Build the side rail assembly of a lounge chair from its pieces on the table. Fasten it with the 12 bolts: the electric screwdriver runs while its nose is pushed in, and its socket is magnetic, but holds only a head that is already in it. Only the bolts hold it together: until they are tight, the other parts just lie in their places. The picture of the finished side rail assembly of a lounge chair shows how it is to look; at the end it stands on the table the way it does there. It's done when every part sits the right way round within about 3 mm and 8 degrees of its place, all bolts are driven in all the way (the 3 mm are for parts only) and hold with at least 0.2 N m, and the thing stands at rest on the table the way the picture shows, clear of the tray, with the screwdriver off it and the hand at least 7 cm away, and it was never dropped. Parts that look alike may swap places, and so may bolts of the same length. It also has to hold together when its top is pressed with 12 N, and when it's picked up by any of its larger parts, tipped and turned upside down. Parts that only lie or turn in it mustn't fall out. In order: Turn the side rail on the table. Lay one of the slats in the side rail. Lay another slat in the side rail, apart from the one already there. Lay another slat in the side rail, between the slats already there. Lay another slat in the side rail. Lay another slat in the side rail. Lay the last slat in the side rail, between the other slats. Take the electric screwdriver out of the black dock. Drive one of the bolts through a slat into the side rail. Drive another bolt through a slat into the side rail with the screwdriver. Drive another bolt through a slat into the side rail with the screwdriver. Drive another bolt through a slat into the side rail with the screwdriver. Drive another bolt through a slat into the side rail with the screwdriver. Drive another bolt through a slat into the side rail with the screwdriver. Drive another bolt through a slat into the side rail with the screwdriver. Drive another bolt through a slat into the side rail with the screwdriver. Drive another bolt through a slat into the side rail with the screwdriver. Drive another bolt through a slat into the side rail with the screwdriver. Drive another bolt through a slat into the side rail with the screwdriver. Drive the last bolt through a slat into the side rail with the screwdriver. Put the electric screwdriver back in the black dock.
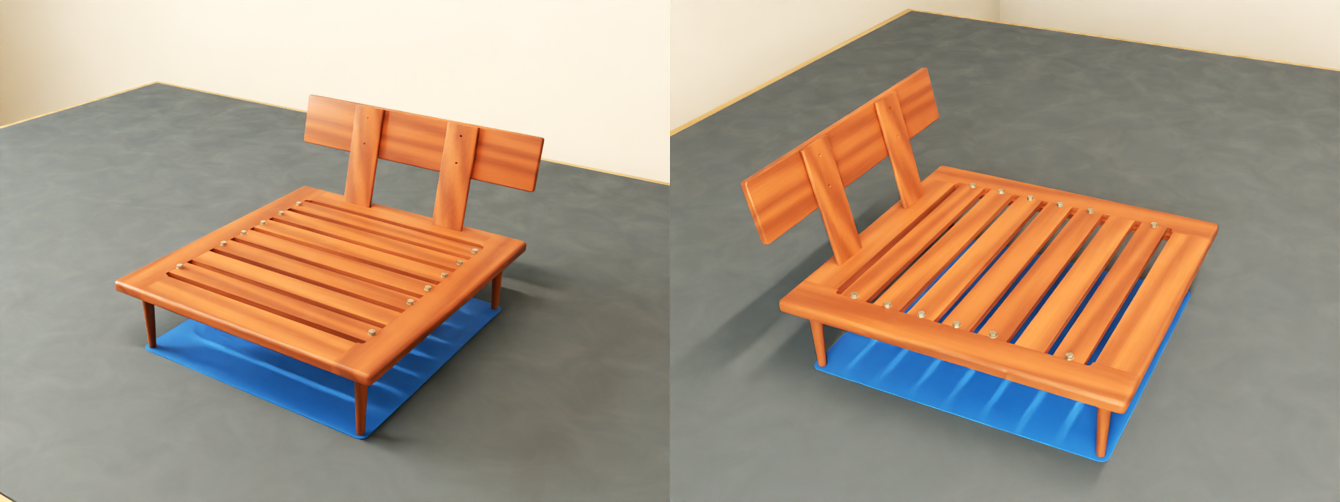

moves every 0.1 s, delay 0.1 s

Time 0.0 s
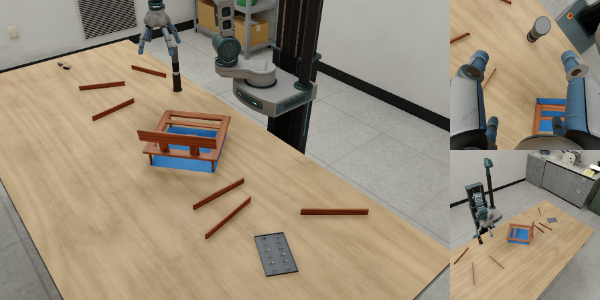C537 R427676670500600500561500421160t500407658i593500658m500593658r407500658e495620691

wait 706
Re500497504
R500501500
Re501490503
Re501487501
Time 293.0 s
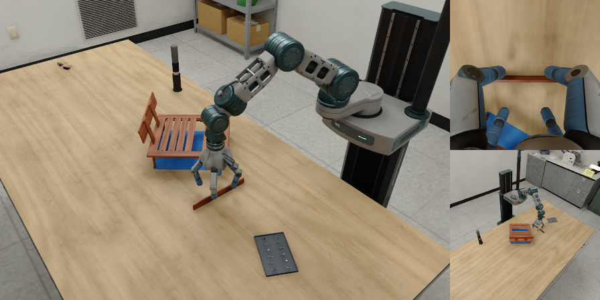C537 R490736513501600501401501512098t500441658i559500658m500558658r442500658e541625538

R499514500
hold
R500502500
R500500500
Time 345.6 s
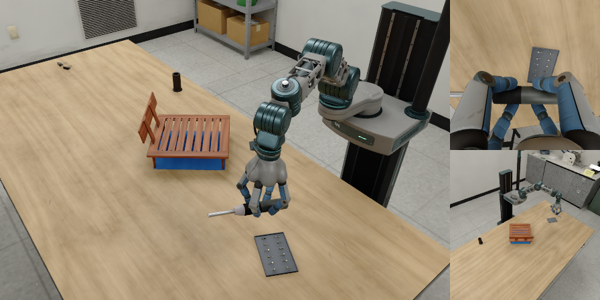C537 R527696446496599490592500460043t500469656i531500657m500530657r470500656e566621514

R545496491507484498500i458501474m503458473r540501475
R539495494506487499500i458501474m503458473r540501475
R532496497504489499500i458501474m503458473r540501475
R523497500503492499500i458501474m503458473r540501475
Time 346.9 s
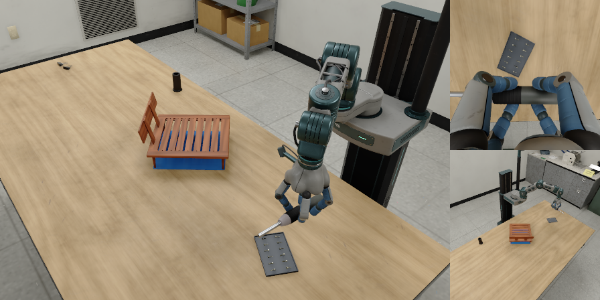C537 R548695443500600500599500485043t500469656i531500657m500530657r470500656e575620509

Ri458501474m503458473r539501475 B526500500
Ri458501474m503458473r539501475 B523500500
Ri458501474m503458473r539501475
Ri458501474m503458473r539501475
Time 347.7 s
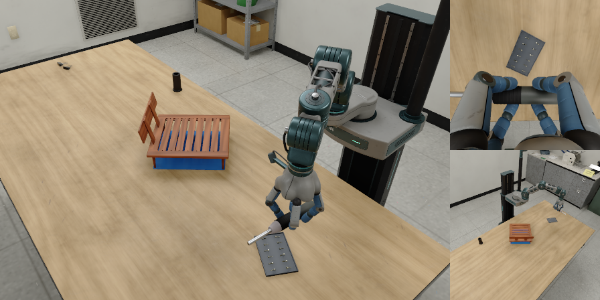C537 R541695437500600501599500485043t500469656i531500657m500530657r470500656e568620503

Ri458501474m503458473r539501475
Ri458501474m503458473r539501475
Ri458501474m503458473r539501475
Ri458501474m503458473r539501475
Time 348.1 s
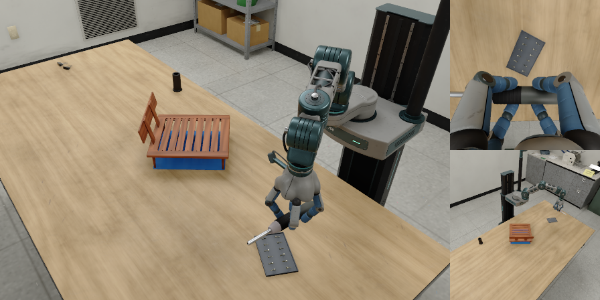C537 R541695437500600500599500485043t500469656i531500657m500530657r470500656e568620503

Ri458501474m504458473r539501475
Ri458501474m504458473r539501475
Ri458501474m504458473r539501475
Ri458501474m504458473r539501475
Ri458501474m504458473r539501475
Ri458501474m504458473r539501475
Ri458501474m504458473r539501475
Ri458501474m504458473r539501475
Ri458501474m504458473r539501475
Ri458501474m504458473r539501475
Ri458501474m504458473r539501475
Ri458501474m504458473r539501475
Ri458501474m504458473r539501475
Rm504458472r539501475
Rm504458472r539501475
Rm504458472r539501475
Ri458501473m504458473r539501475
Ri458501473m504458473r539501475
Rm504458473r539501475
Ri458501474m504458473r539501475
Ri458501474m504458473r539501475
Ri458501474m504458473r539501475
Ri458501474m504458473
Ri458501474m504458473
Ri458501474m504458473
Ri458501474m504458473
Ri458501474m504458473
Ri458501474m504458473r539501476
Ri458501474m504458473r539501476
Ri458501474m504458473
Ri458501474m504458473
Ri458501474m504458473
Ri458501474m504458473
Ri458501474m504458473
Ri458501474m504458473
Ri458501474m504458473r539501476
Ri458501474m504458473r539501476
Ri458501474m504458473r539501476
Ri458501474m504458473r539501476
Ri458501474m504458473r539501476
Ri458501474m504458473r539501476
Ri458501474m504458473r539501476
Ri458501474m504458473r539501476
Ri458501474m504458473r539501476
Ri458501474m504458473r539501476
Rt501524490i458501474m504458473r539501476
Ri458501474m504458473r539501476
Ri458501474m504458473r539501476
Rt501524489i458501474m504458473r539501476
Rt501524489i458501474m504458473r539501476
Rt501524489i458501474m504458473r539501476
Rt501524489i458501474m504458473r539501476
Rt501524489i458501474m504458473r539501476
Rt501524489i458501474m504458473r539501476
Rt501524489i458501474m504458473r539501476
Rt501524489i458501474m504458473r539501476
Rt501524489i458501474m504458473r539501476
Rt501524489i458501474m504458473r539501476
Rt501524489i458501474m504458473r539501476
Rt501524489m504458473r539501476
Rt501524489m504458473r539501476
Rt501524489m504458473r539501476
Rt501524489m504458473r539501476
Rt501524489m504458473r538501476
Rt501524489m504458473r538501476
Rt501524489m504458473r538501476
Rt501524489i458501473m504458473r538501476
Rt501524489i458501473m505458473r538501476
Rt501524489m505458473r538501476
Rt501524489i458501474m505458473r538501476
Rt501524489i458501474m505458473r538501476
Rt501524489m505458473r538501476
Rt501524489i458501473m505458473r538501476
Rt501524489i458501473m505458473r538501476
Rt501524489m505458473r538501476
Rt501524489m505458473r538501476
Rt501524489m505458473r538501476
Rt501524489m505458473r538501476
Rt501524489m505458473r538501476
Rt501524489m505458473r538501476
Rt501524489m505458473r538501476
Rt501524489m505458473r538501476
Rt501524489m505458473r538501476
Rt501524489m505458473r538501476
Rt501524489m505458473r538501476
Rt501524489m505458473r538501476
Rt501524489m505458473r538501476
Rt501524489m505458473r538501476
Rt501524489m505458473r538501476
Rt501524489m505458473r538501476
Rt501524489m505458473r538501476
Rt501524489m505458473r538501476
Rt501524489m505458473r538501476
Rt501524489m505458473r538501476
Rt501524489m505458473r538501476
Rt501524489m505458473r538501476
Rt501524489m505458473r538501476
Rt501524489m505458473r538501476
Rt501524489m505458473r538501476
Rt501524489m505458473r538501476
Rt501524489m505458473r538501476
Rt501524489m505458473r538501476
Rt501524489m505458473r538501476
Rt501524489m505458473r538501476
Rt501524489m505458473r538501476
Rt501524489m505458473r538501476
Rt501524489m505458473r538501476
Rt501524489m505458473r538501476
Rt501524489m505458473r538501476
Rt501524489m505458473r538501476
Rt501524489m505458473r538501476
Rt501524489m505458473r538501476
Rt501524489m505458473r538501476
Rt501524489m505458473r538501476
Rt501524489m505458473
Rt501524489m505458473
Rt501524489m505458473
Rt501524489m505458473
Rt501524489m505458473
Rt501524489m505458473
Rt501524489m505458473
Rt501524489m505458473
Rt501524489m505458473
Rt501524489m505458473
Rt501524489m505458473
Rt501524489m505458473
Rt501524489m505458473
Rt501524489m505458473
Rt501524489m505458473
Rt501524489m505458473
Rt501524489m505458473r538501477
Rt501524489m505458473
Rt501524489m505458473
Rt501524489m505458473
Rt501524489m505458473
Rt501524489m505458473
Rt501524489m505458473
Rt501524489m506458473
Rt501524489m506458473
Rt501524489m506458473
Rt501524489m506458473
Rt501524489m506458473
Rt501524489m506458473
Rt501524489m506458473
Rt501524489m506458473
Rt501524489m506458473
Rt501524489m506458473
Rt501524489m506458473
Rt501524489m506458473r537501477
Rt501524489m506458473
Rt501524489m506458473
Rt501524489m506458473
Rt501524489m506458473
Rt501524489m506458473
Rt501524489m506458473
Rt501524489m506458473
Rt501524489m506458473
Rt501524489m506458473
Rt501524489m506458473
Rt501524489m506458473
Rt501524489m506458473
Rt501524489m506458473
R501501501500501500500t501524489m506458473
R504508501500503499500t501524489m506458473
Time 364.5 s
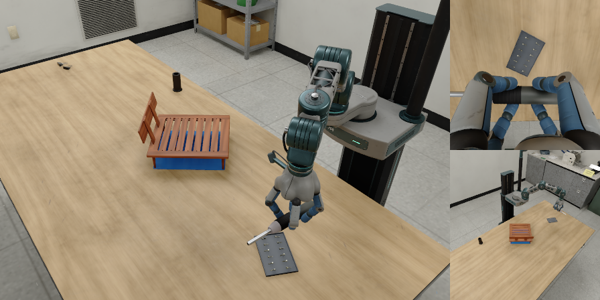C537 R541695437500600501599500484043t500469656i531500657m500530657r470500656e568620503

R509516502500505498500t501524489m506458473
R515524503500508497500t501524489m506458473
R522530504501511495500t501524489m506458473
R528534506501513493500t501524489m506458473
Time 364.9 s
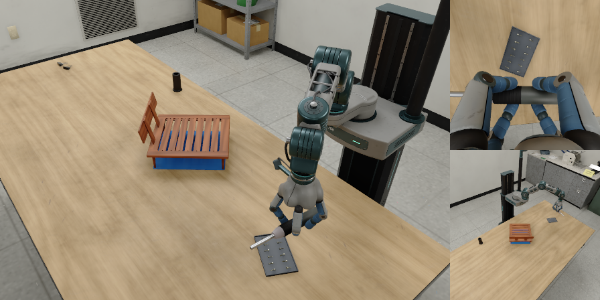C537 R547705438505600501596496473043t500469656i531500657m500530657r470500656e568620503

R532534507501515491500t501524489m506458473
R535531509501515490500t501524489m506458473
R535528510502514490500t501524489m506458473
R533523510502513491500t501524489m506458473
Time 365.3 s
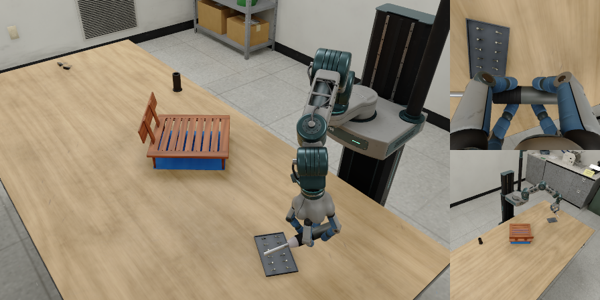C537 R562719442518598501587485453043t500469656i531500657m500530657r470500656e568622502

R526519509502511492500t501524489m506458473
R514518506501506495500t501524489m506458473
R504517502501503497500t501524489m506458473
R500513500500501499500t501524489m506458473
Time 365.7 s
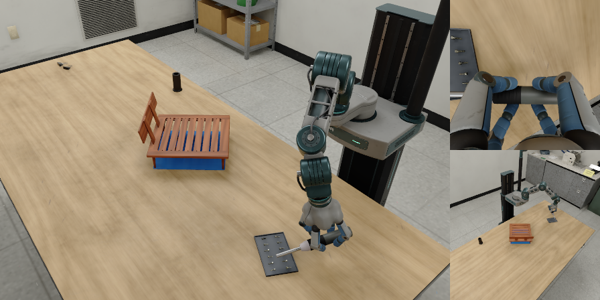C537 R569728444526597501580480444043t500469656i531500657m500530657r470500656e567624500

R500508500t501524489m506458473
Rt501524489m506458473
R499500500t501524489m506458473
Rt501524489m506458473
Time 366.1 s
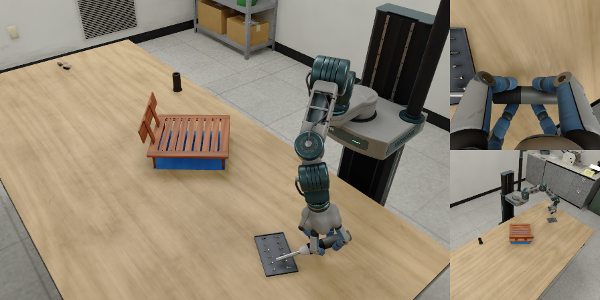C537 R569730444526597501580479444043t500469656i531500657m500530657r470500656e567625499

Rt501524489m506458473
Rt501524489m506458473
Rt501524489m506458473
Rt501524489m506458473
Rt501524489m506458473
Rt501524489m506458473
Rt501524489m506458473
Rt501524489m506458473
Rt501524489m506458473
Rt501524489m506458473
Rt501524489m506458473
Rt501524489m506458473
Rt501524489m506458473
Rt501524489m506458473
Rt501524489m506458473
Rt501524489m506458473
Rt501524489m506458473
Rt501524489m506458473
Rt501524489m506458473
Rt501524489m506458473
Rt501524489m506458473
R500500500t501524489m506458473
R500502500t501524489m506458473
R500504500t501524489m506458473
R499504500500501500500t501524489m506458473
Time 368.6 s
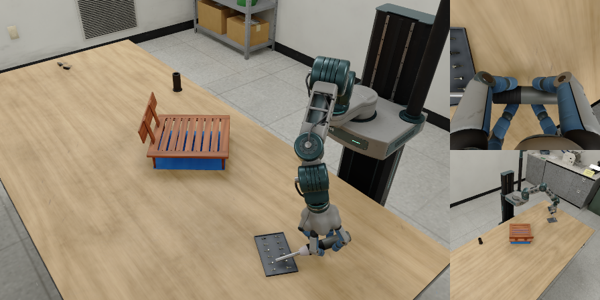C537 R569731444526597501580479444043t500469656i531500657m500530657r470500656e567626499

R499503500t501524489m506458473
R499503500t501524489m506458473
R499503500t501524489m506458473
Rt501524489m506458473
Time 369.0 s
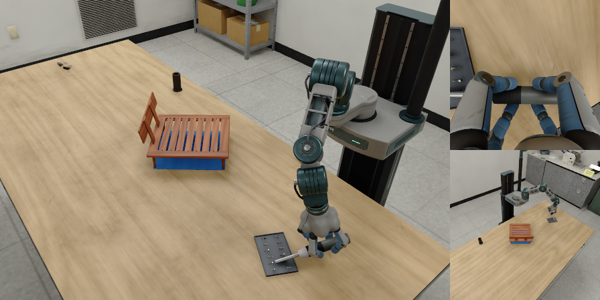C537 R568733444526597501580479443042t500469656i531500657m500530657r470500656e566627498

R499500500t501524489m506458473
Rt501524489m506458473
Rt501524489m507458473
Rt501524489m507458473
Rt501524489m507458473
Rt501524489m507458473
Rt501524489m507458473
Rt501524489m507458473
Rt501524489m507458473
Rt501524489m507458473
Rt501524490m507458474
Rt501524490m507458474
Rt501524489m507458473
Rt501524489m507458473
Rt501524489m507458473r536500478
Rt501524489m507458473
Rt501524490m507458474
Rt501524490m507458474
Rt501524489m507458473
Rt501524489m507458473
Rt501524489m507458473
Rt501524489m507458473
Rt501524489m507458473
Rt501524489m507458473
Rt501524489m507458473
Rt501524489m507458473
Rt501524489m507458473
R499499500t501524489m507458473
Rt501524489m507458473
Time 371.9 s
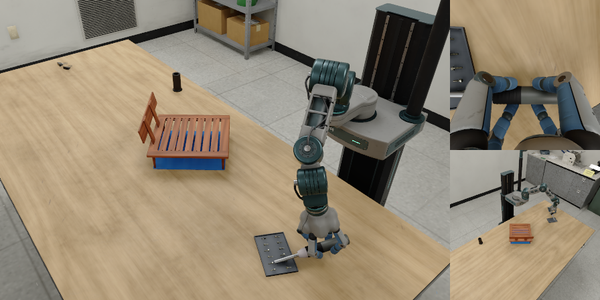C537 R568733444525597501580480443042t500469656i531500657m500530657r470500656e566627498

R498499500t501524489m507458473
R498499500t501524489m507458473
R497499500t501524489m507458473
R497500501t501524489m507458473
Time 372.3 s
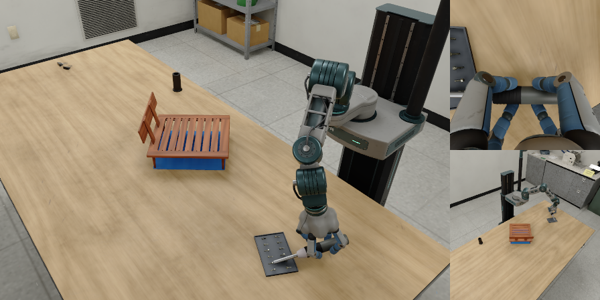C537 R567733443525597501580479443042t500469656i531500657m500530657r470500656e566627498

R497500501t501524489m507458473
R496500500t501524489m507458473
R496499499t501524489m507458473
R496499499t501524489m507458473
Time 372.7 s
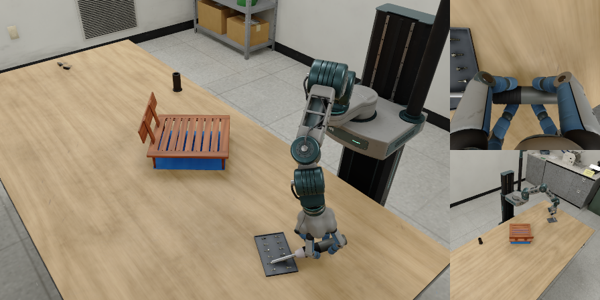C537 R566734444525597501580480443042t500469656i531500657m500530657r470500656e565628498

R495499499t501524489m507458473
R494499500t501524489m507458473
R495499500t501524489m507458473
R497499500t501524489m507458473
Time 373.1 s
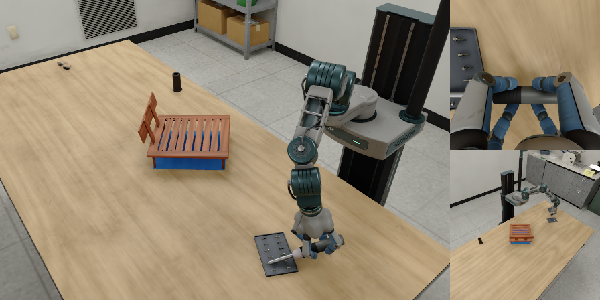C537 R563733443525597501580479443042t500469656i531500657m500530657r470500656e564629498

R498499499t501524489m507458473
R498499499t501524489m507458473
R499499500497501499500t501524489m507458473
R500499501494502498500t501524489m507458473
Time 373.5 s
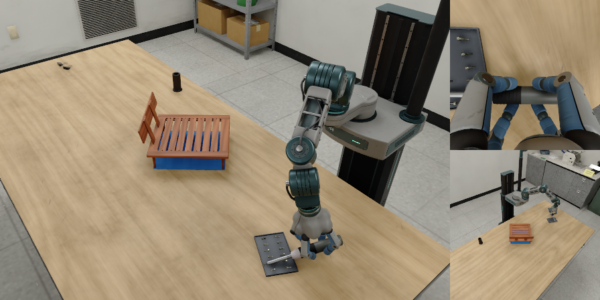C537 R563733443526597499579478443042t500469656i531500657m500530657r470500656e564629499

R500499501500500500500t501524489m507458473
R500500500510497502500t501524489m507458473
Rt501524489m507458473
R500499500501500500500t501524489m507458473
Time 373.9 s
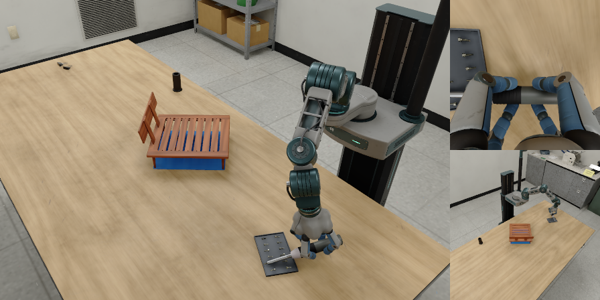C537 R563734443524597505581483443042t500469656i531500657m500530657r470500656e565631496

R499497502497501499500t501524489m507458473
R500497501t501524489m507458473
R501496499499500499500t501524489m507458473
R501494500t501524489m507458473
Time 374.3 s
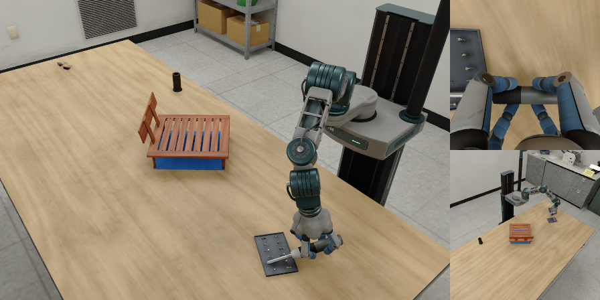C537 R563733443525597503580481443042t500469656i531500657m500530657r470500656e564629497

R500493501t501524489m507458473
R501494500t501524489m507458473
R501496500t501524489m507458473
Rt501524489m507458473
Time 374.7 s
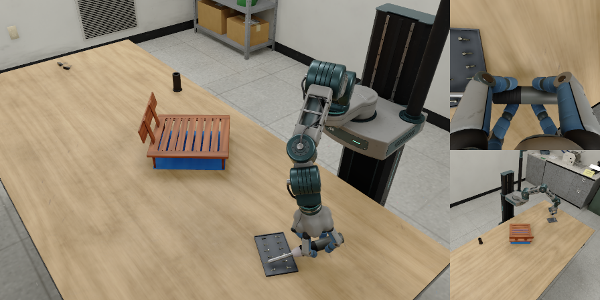C537 R563731443526597502580480443042t500469656i531500657m500530657r470500656e564628498

Rt501524489m507458473
Rt501524489m507458473
Rt501524489m507458473
R500498500t501524489m507458473
Rt501524489m507458473
Rt501524489m507458473
R500499500t501524489m507458473
Rt501524489m507458473
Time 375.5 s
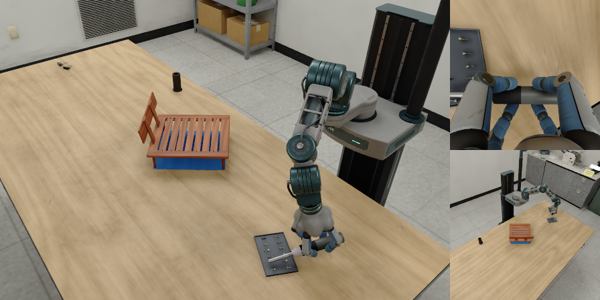C537 R563731443526597502580480443042t500469656i531500657m500530657r470500656e564628498

Rt501524489m507458473
Rt501524489m507458473
Rt501524489m507458473
Rt501524489m507458473
Rt501524490m507458474r535501479
Rt501524490m507458474
Rt501524489m507458473
Rt501524489m507458473
Rt501524489m507458473
Rt501524489m507458473
Rt501524489m508458473
Rt501524489m508458473
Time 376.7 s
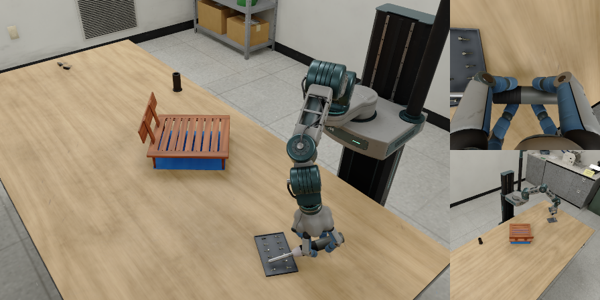C537 R563731443526597502580480443042t500469656i531500657m500530657r470500656e564628498

Rt501524489m508458473
Rt501524489m508458473
Rt501524489m508458473
Rt501524489m508458473
Rt501524489m508458473
Rt501524489m508458473
Rt501524489m508458473
Rt501524489m508458473
R500498500t501524489m508458473
R499492500t501524489m508458473
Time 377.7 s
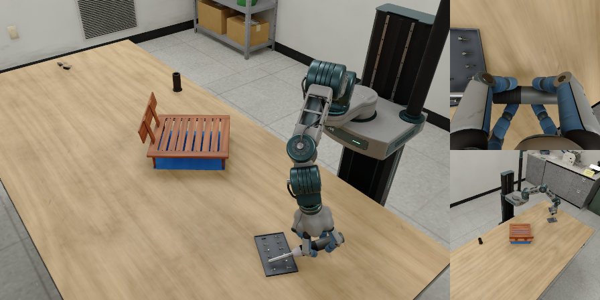C537 R563731443526597502580480443042t500469656i531500657m500530657r470500656e564628498

R498485498498502500500t501524489m508458473
R495483493493509500500t501524489m508458473
R491486488489515500500t501524489m508458473
R486490484485520500500t501524489m508458473
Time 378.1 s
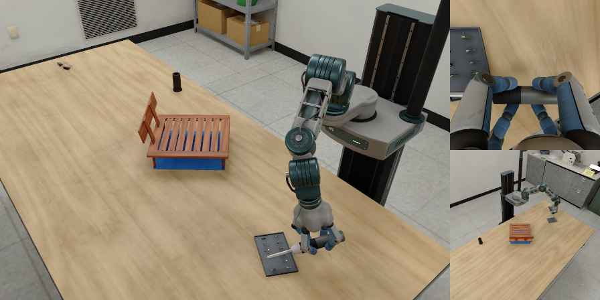C537 R562726441526596494575476438042t500469656i531500657m500530657r470500656e564625501

R482492482482523500500t501524489i458501474m508458473
R476491483481524500500t501524489m508458473
R472488484480525501500t501524489m508458473
R469486486480525501500t501524489m508458473
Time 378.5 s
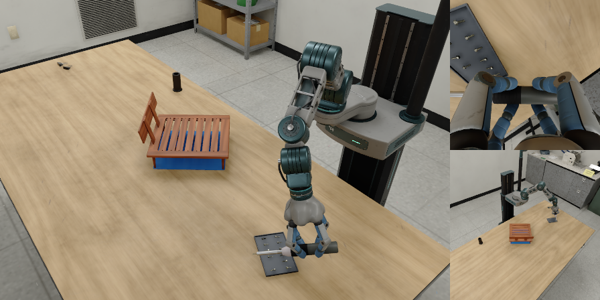C537 R552722431516590459549456424042t500469656i531500657m500530657r470500656e561618510

R466484490480525500500t501524489m508458473
R462481496481525500500t501524489m508458473
R459478502481525500500t501524489m508458473
R459476506480525500500t501524489m508458473
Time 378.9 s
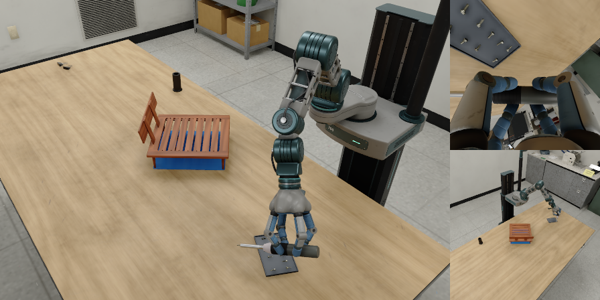C537 R538715428499577436525438426042t500469656i531500657m500530657r470500656e560615515

R459476509480525500500t501524489m508458473
R458474514481524501500t501524489m508458473
R457473519482524501500t501524489m508458473
R459472524482524501500t501524489m508459473
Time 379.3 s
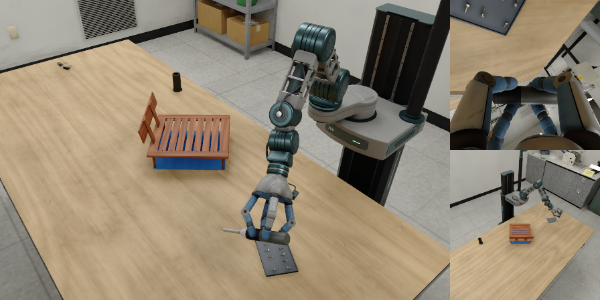C537 R520705432473556422501419442042t500469656i531500657m500530657r470500656e559611521

R463474527482523500500t501524489m508459473
R467475531482522500500t501524489m508459473
R468476535483521501500t501524489m508459474
R470478539484521501500t501524489m508459474
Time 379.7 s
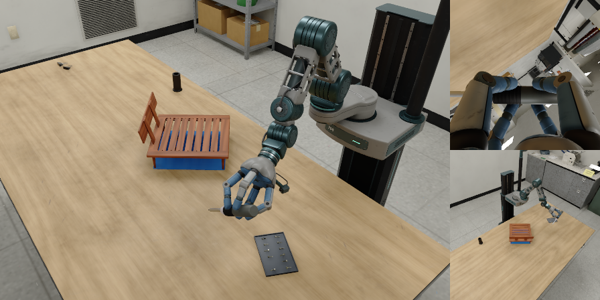C537 R504693445447536423485407467042t500469656i531500657m500530657r470500656e560608525

R471480541484521501500t501524489m508459474
R474482544485520500500t501524489m508459474
R478483546485520500500t501524489m508459474
R480483548485520501500t501524489m508459474
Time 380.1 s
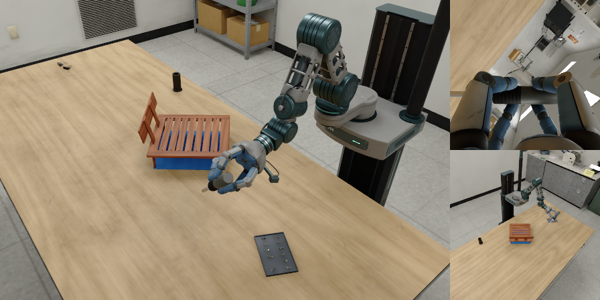C537 R491684466424518437479402498042t500469656i531500657m500530657r470500656e563606524

R482483548486520501500t501524489m508459474
R483485550486519501500t501524489m508459474
R487487554486519500500t501524489m508459474
R490491556487519500500t501524489m508459474
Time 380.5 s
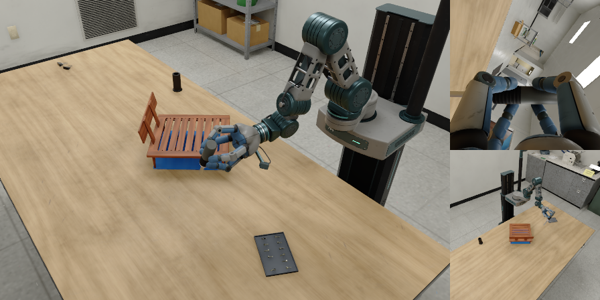C537 R484678484411507454482404520042t500469656i531500657m500530657r470500656e565606524

R492493556487519500500t501524489m508459474
R494496556487519500500t501524489m508459474
R496499556486519500500t501524489m508459474e527516501
R500500557487518500500t501524489m508459474
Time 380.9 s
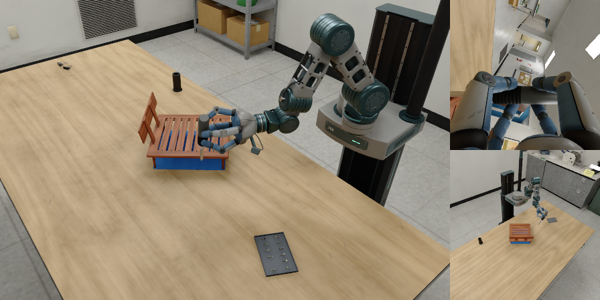C537 R481676508402501478489410543042t500469656i531500657m500530657r470500656e571608526

R504501559487518500500t501524489m508459474
R507503560487519500500t501524489m508459474
R509502556487519500500t501524489m508459474
R510503549489517500500t501524489m508459474
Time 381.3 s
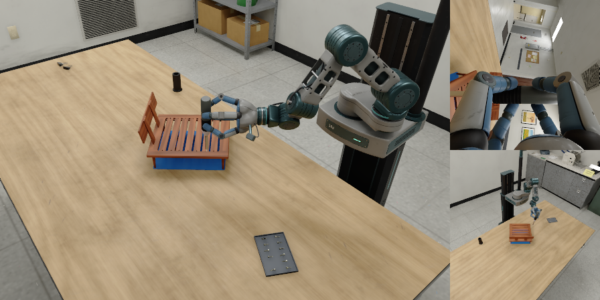C537 R483677531400499502502420560042t500469656i531500657m500530657r470500656e583616527

R509505542491515500500t501524489m508459474
R507510529493511500500t501524489m508459474
R504513517496507500500t501524489m508459474
R502514508498504500500t501524489m508459474
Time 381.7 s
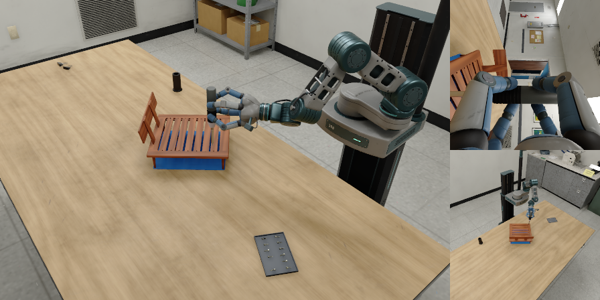C537 R487680547402501519513428569042t500469656i531500657m500530657r470500656e586622528

R501512503t501524489m508459474
Rt501524489m508459474r534500480
R500502500t501524489m508459474
Rt501524489m508459474
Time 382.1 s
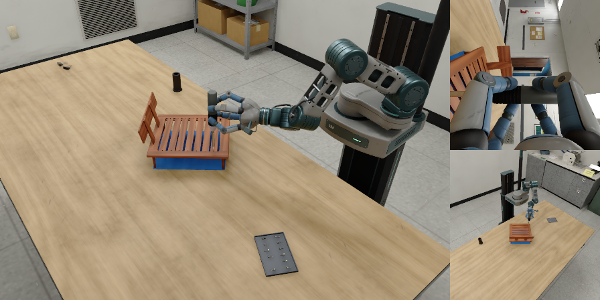C537 R487684548402501521514429569042t500469656i531500657m500530657r470500656e585627528

Rt501524489m508459474
Rt501524489m508459474
Rt501524489m508459474
Rt501524489m508459474
Rt501524489m508459474
Rt501524489m508459474
Rt501524489m508459474
Rt501524489m508459474
Rt501524489m508459474
Rt501524489m508459474
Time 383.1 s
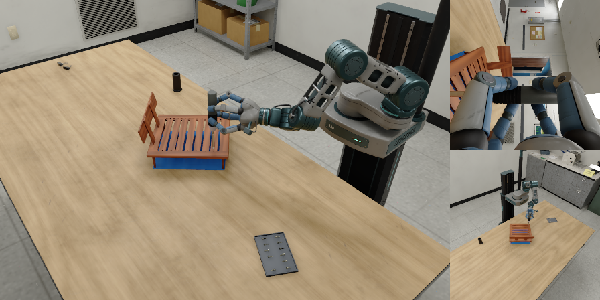C537 R487684548402501521514429569042t500469656i531500657m500530657r470500656e585627527

R500498500t501524489m508459474
Rt501524489m508459474
Rt501524489m508459474
Rt501524489m508459474
Rt501524489m508459474
Rt501524489m508459474
Rt501524489m508459474
Rt501524489m508459474
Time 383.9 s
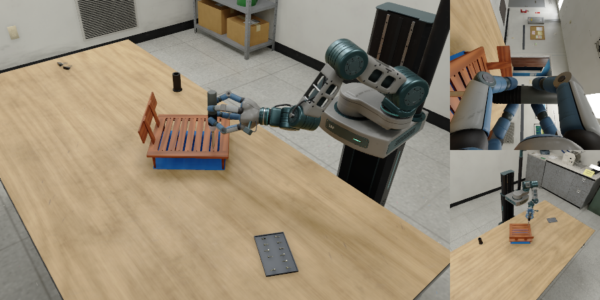C537 R487684548402501521514429569042t500469656i531500657m500530657r470500656e585627527

Rt501524489m509459474
Rt501524489m509459474
Rt501524489m509459474
Rt501524489m509459474
Rt501524489m509459474
Rt501524489m509459474
Rt501524489m509459474
Rt501524489m509459474
Rt501524489m509459474
